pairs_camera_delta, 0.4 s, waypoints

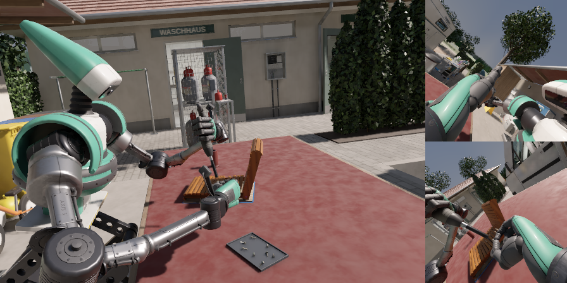R 17 139 944, -36 -1 93, 91 -24 35, 0, tips 18 41 106, 19 53 107, 7 45 63, -10 43 56, -22 42 51. L -87 -46 935, -84 13 -53, -50 23 84, 0, tips 67 -95 79, 22 -51 84, 5 -49 83, -12 -45 81, -30 -52 80. Base. Camera 481, -9 -97 -22

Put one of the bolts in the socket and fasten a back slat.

R: position x=+1 y=-3 z=+4 rotation rx=+5.8 ry=+14.6 rz=-2.2 thumb thumb_x=+3 thumb_y=+17 thumb_z=-11 index index_x=+4 index_y=-16 index_z=-11 middle middle_x=+0 middle_y=+0 middle_z=+0 ring ring_x=+0 ring_y=+0 ring_z=+0 little little_x=+0 little_y=+0 little_z=+1 | L: position x=+0 y=-1 z=+0 rotation rx=+0.1 ry=+0.1 rz=-0.4 grip=+1 thumb thumb_x=-2 thumb_y=-1 thumb_z=+0 index index_x=+0 index_y=+0 index_z=-3 middle middle_x=+0 middle_y=+0 middle_z=-3 ring ring_x=+0 ring_y=+1 ring_z=-3 little little_x=+0 little_y=+0 little_z=-1 | base forward=+0 left=+0 turn_left=+0.0
